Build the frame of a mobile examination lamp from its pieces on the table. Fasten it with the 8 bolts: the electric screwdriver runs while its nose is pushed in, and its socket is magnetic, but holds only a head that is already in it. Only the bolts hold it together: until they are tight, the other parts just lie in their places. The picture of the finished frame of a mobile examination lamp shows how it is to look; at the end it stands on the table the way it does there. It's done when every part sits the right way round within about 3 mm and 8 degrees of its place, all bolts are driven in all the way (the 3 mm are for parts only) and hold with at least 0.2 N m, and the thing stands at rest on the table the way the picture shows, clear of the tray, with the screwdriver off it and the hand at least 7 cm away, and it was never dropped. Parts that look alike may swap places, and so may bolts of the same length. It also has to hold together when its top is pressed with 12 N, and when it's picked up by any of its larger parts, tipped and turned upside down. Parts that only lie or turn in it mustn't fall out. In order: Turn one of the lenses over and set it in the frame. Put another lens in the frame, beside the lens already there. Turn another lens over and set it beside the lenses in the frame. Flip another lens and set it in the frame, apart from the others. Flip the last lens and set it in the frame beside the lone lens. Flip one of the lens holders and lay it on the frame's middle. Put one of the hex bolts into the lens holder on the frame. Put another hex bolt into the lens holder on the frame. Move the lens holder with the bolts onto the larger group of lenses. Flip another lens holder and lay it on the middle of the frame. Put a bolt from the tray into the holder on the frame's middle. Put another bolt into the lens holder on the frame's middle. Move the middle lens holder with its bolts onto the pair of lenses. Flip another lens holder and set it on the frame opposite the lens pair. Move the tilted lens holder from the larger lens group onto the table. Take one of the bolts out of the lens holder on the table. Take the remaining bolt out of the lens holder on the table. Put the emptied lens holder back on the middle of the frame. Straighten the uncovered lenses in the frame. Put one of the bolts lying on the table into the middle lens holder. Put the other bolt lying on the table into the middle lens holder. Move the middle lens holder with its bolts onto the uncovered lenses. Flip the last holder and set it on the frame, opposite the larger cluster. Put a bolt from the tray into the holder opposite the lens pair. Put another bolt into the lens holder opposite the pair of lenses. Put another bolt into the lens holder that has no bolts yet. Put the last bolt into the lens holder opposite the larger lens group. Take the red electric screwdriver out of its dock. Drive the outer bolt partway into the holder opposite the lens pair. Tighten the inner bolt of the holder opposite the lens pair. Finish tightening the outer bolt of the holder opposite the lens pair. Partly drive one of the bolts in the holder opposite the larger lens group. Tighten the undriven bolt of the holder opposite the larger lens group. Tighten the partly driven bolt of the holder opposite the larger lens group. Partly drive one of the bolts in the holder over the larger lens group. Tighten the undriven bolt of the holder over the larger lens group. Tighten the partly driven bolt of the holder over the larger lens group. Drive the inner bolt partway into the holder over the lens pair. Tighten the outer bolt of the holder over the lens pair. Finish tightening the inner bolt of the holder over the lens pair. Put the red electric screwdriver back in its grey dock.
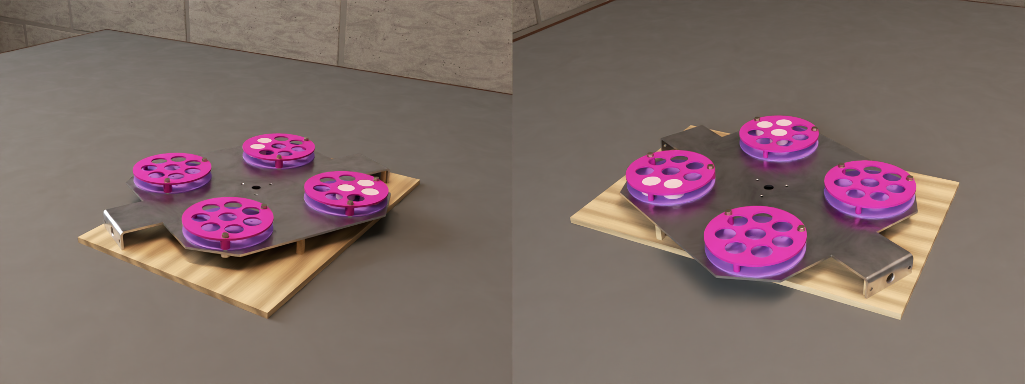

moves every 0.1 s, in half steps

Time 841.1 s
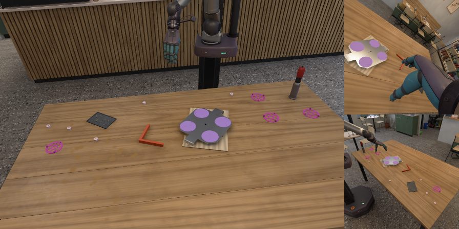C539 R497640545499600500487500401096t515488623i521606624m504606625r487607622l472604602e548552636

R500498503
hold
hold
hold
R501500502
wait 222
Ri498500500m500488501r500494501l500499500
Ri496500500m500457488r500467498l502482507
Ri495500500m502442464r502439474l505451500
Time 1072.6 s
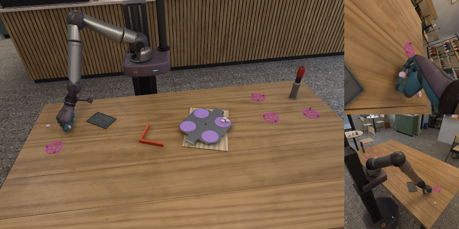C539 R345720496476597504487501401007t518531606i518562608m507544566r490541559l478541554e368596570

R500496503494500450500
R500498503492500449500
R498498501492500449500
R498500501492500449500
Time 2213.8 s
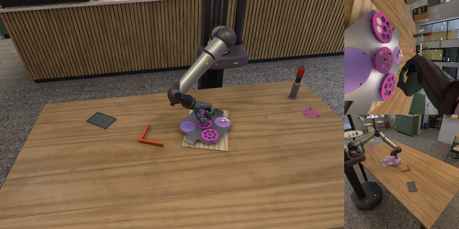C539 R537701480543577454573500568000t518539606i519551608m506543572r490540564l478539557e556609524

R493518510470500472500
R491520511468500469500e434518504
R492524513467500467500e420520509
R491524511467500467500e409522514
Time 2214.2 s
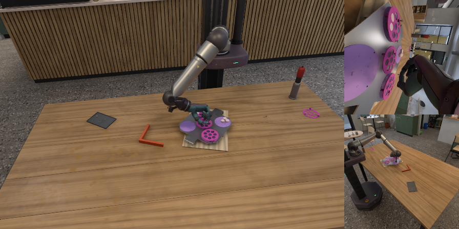C539 R537704481555560442573500568000t518539606i519551608m506543572r490540564l479539557e547612524

R493524510469500471500e413524516
R495524506475500476500
R496522505484500485500
R500520503490500493500
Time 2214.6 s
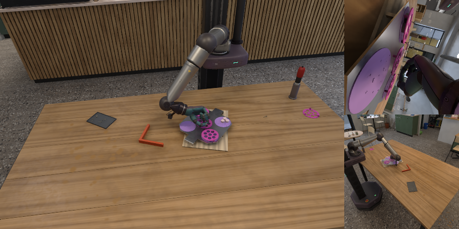C539 R536707482561545435573499568000t518539606i519551608m506543572r490540564l479539557e535616527

R500516503495500496500
R501510502
hold
hold
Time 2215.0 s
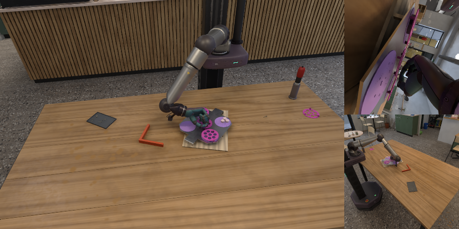C539 R536709482562543434573500568000t518539606i519551608m506543572r490540564l479539557e534618527

hold
hold
hold
hold
hold
hold
hold
hold
hold
hold
hold
hold
hold
hold
hold
hold
hold
hold
hold
hold
hold
hold
hold
hold
hold
hold
hold
hold
hold
hold
hold
hold
hold
hold
hold
hold
hold
hold
hold
hold
hold
hold
hold
hold
hold
R502498503
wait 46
R500502503
R500506503
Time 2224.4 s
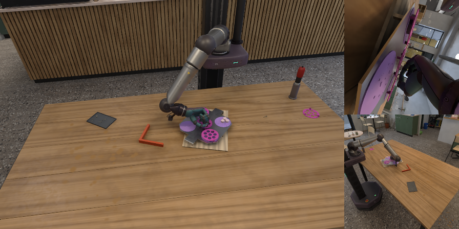C539 R536709482562544434573500568000t518539606i519551608m506543572r490540564l479539557e534618526

hold
hold
R500500500
hold
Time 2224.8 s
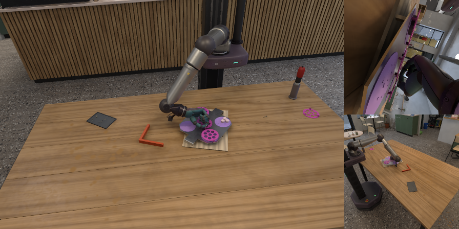C539 R536710482562544434573500568000t518539606i519551608m506543572r490540564l479539557e534619526

hold
hold
hold
hold
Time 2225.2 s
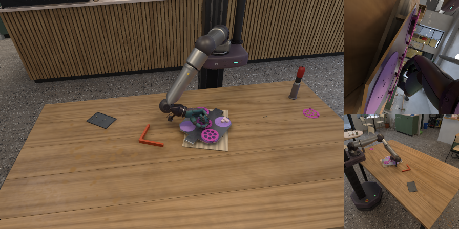C539 R536710482562544434573500568000t518539606i519551608m506543572r490540564l478539557e534619526

hold
hold
hold
hold
hold
hold
hold
hold
hold
hold
hold
hold
hold
hold
hold
hold
hold
hold
hold
hold
hold
hold
hold
hold
hold
hold
hold
hold
hold
hold
hold
hold
hold
hold
hold
hold
hold
hold
hold
R501498502
R501496502
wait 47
R501498502
R501496502
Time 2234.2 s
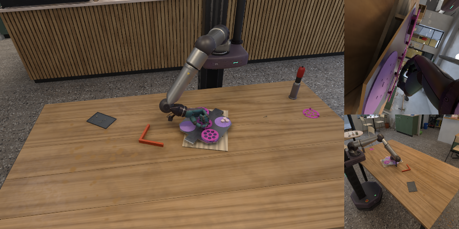C539 R536710482562544434573500568000t518539606i519551608m506543572r490540564l479539557e534618526

hold
hold
hold
hold
hold
hold
hold
hold
hold
hold
hold
hold
hold
hold
hold
hold
hold
hold
hold
hold
hold
hold
hold
hold
hold
hold
hold
hold
hold
hold
hold
hold
hold
hold
hold
hold
hold
hold
hold
hold
hold
hold
hold
hold
hold
hold
hold
R501500502
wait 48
R501502502
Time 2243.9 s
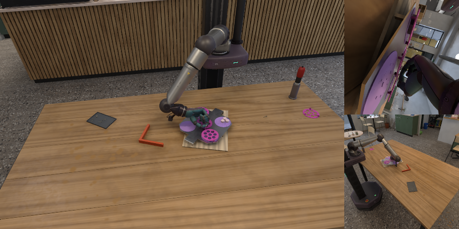C539 R536709482562544434573500568000t518539606i519551608m506543572r490540564l479539557e534618526

R501506502
hold
hold
R500500503
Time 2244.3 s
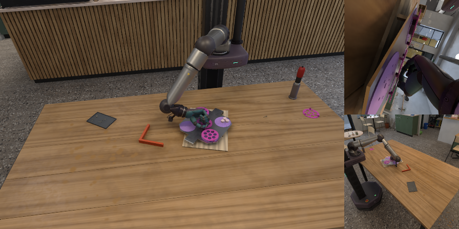C539 R536710482562544434573500568000t518539606i519551608m506543572r490540564l478539557e534619526

hold
hold
hold
R501498502
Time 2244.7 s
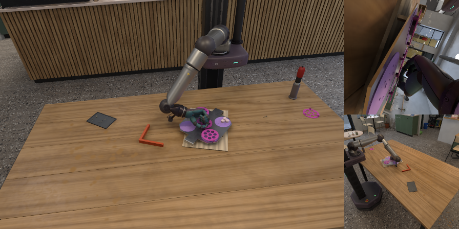C539 R536710482562544434573500568000t518539606i519551608m506543572r490540564l478539557e534619526

hold
hold
hold
hold
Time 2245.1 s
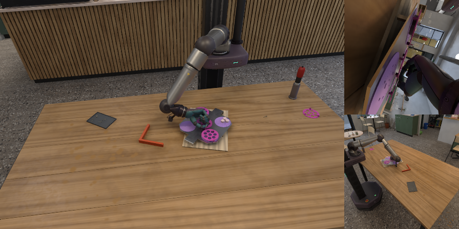C539 R536710482562544434573500568000t518539606i519551608m506543572r490540564l478539557e534619526

hold
hold
hold
hold
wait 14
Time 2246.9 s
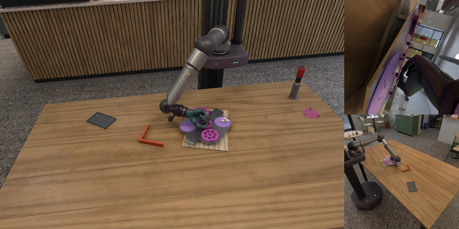C539 R536710482562544434573500568000t518539606i519551608m506543572r490540564l479539557e534619526

hold
hold
hold
hold
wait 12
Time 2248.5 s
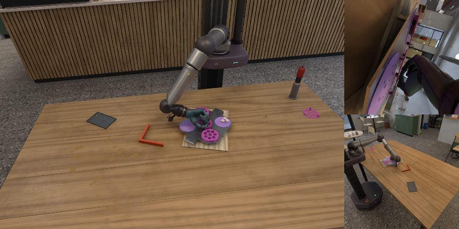C539 R536710482562544434573500568000t518539606i519551608m506543572r490540564l478539557e534619526

hold
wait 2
Rt500499500i500500499l500500501
Rt500496501i499505500m500500501r500500501
Rt500493500i499510500m500500502l500500502
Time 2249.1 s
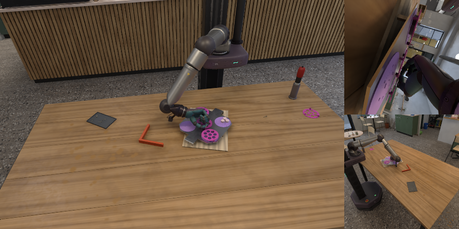C539 R536710482562544434573500568000t518538606i519552607m506543572r490540565l478539558e534619526

Ri499510500r500500501
Rt500496500r500500501
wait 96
R500496503
R500492503
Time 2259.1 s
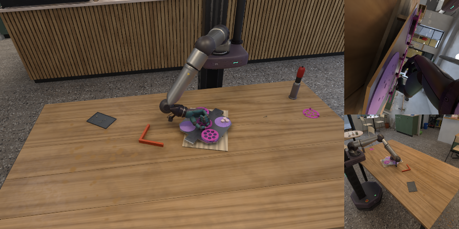C539 R536710482562544434573500568006t517531607i518562607m506543574r490540566l478539560e534619526

R500486503
R502480503501498502500
R512474503502496506500
R525472504505494511500
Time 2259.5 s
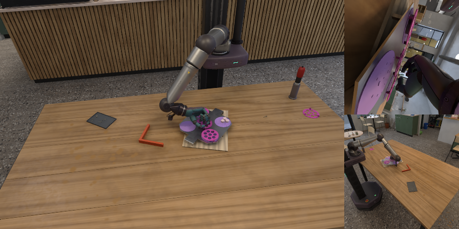C539 R536708482562544435573500569006t517531607i518562607m506543574r490540566l478539560e535617526

R547476503508492519500
R566482502510488525500
R584490501513484532500
R597496501514482537500
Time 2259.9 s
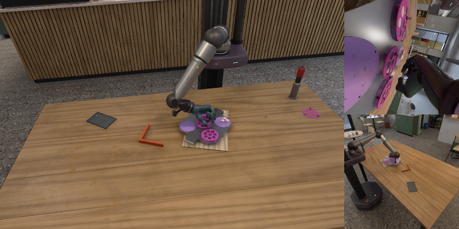C539 R545705482559554441568505573006t517531607i518562607m506543574r490540566l478539560e546609525

R605500505517480540500
R607500509518480541500t500501500i500499500
R608500513518480541500t500502499i500498499r500500499
R607500514518480541500t500505498i500496498m500500497r500500497l501500497
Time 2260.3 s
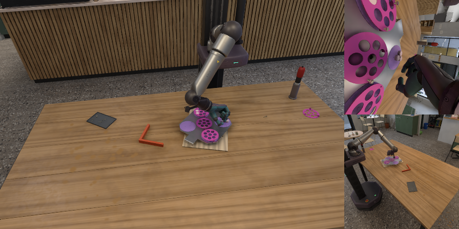C539 R559706483553570451560511579006t518532606i518562607m506543574r490540566l478539560e565602526

R609500517518480541500i500497499
R607502521516480543500t500499501i500501501m500501501r500500501l500500501
R606502524516480543500m500500502l500500502
R603502527516480543500m500500502
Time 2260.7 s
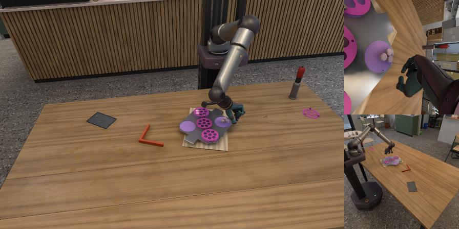C539 R578707486538586465546515587003t518534606i518561607m506543573r490540565l479539559e585598531

R603502529518480541500m500500501r500500501
R601504533518480541500i500499500
R600504536518480541500
R597506538518480541500
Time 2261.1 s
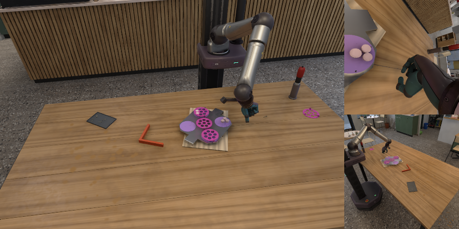C539 R593709491520595477533515593004t517533607i518561608m506543574r490540566l479539559e603598538

R595506542518480541500t500501500
R594506545518480541500
R592506549518480541500
R589506551516480543500
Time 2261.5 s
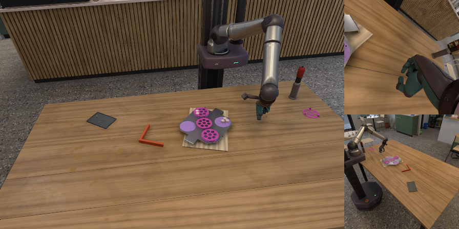C539 R608710498500599488519511598003t518534607i518560608m506543574r490540566l479539559e617603545

R586506554516480543500
R584508555518480541500
R576506554515482538500
R565506549513484532500
